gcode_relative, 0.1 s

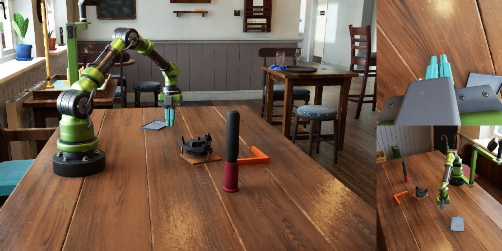R 329 352 52, -4 -18 -98, -96 27 -1, 6. Camera 201 -1313 489, 12 96 -26, 99 -12 0

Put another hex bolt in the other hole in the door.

G91 G1 X9.0 Y-20.3 Z4.5 A-2.3 B0.5 C1.9 S3.6
